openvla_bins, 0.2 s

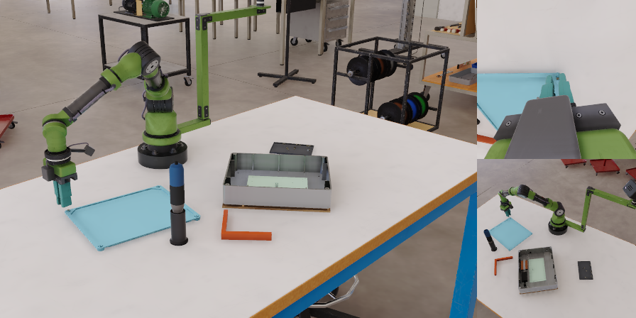R -487 116 1666, 0 92 40, -71 -28 65, 13. Camera 803, 0 -92 -39

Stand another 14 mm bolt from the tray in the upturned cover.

129 101 117 128 128 128 44
